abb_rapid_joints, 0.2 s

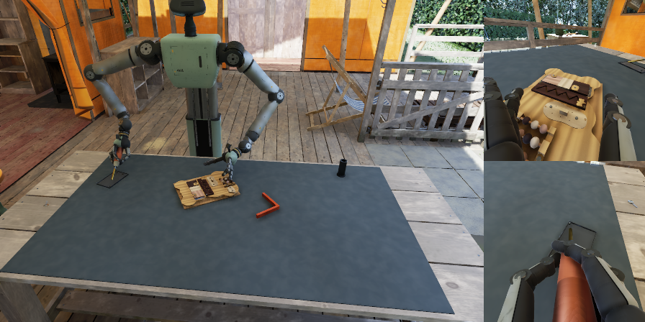R joints 34 75 -123 109 56 -22 148, 362 -401 81, 79 6 -61, 16 -98 12, 24, tips 0 -12 142, 23 -9 143, 0 30 148, -23 -3 145. L joints -15 48 -44 97 14 21 118, 420 161 94, 74 -64 -21, -65 -76 0, 126, tips 0 76 145, 23 -102 130, 0 -74 147, -23 -102 129. Torso joints 862. Base. Camera 1806 425 987, -85 -7 -52, -8 100 0
T_ROB_R: MoveAbsJ [34.0,75.0,-122.7,108.9,56.2,-22.1,148.2], vmax, fine, tool0;
T_ROB_R: g_MoveTo 24.3;
T_ROB_R: Set_thumb [0.0,-11.9,142.2];
T_ROB_R: Set_index [23.0,-9.5,142.7];
T_ROB_R: Set_middle [0.0,30.1,147.6];
T_ROB_R: Set_ring [-23.0,-2.6,144.5];
T_ROB_L: MoveAbsJ [-15.2,47.7,-43.7,97.5,13.7,20.5,118.3], vmax, fine, tool0;
T_ROB_L: g_MoveTo 126.1;
T_ROB_L: Set_thumb [0.0,76.1,145.4];
T_ROB_L: Set_index [23.0,-101.9,129.9];
T_ROB_L: Set_middle [0.0,-73.8,146.8];
T_ROB_L: Set_ring [-23.0,-102.5,129.0];
Set_torso [862.2];
Set_base [0.0,0.0,0.0];

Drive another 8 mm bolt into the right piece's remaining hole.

T_ROB_R: MoveAbsJ [33.8,74.7,-122.6,108.5,56.4,-22.1,148.3], vmax, fine, tool0;
T_ROB_R: g_MoveTo 9.6;
T_ROB_R: Set_thumb [0.0,9.5,130.7];
T_ROB_R: Set_index [23.0,-8.8,142.2];
T_ROB_R: Set_middle [0.0,-2.8,134.9];
T_ROB_R: Set_ring [-23.0,-4.8,143.5];
T_ROB_L: MoveAbsJ [-15.2,47.7,-43.7,97.4,13.7,20.6,118.3], vmax, fine, tool0;
T_ROB_L: Set_index [23.0,-103.3,128.3];
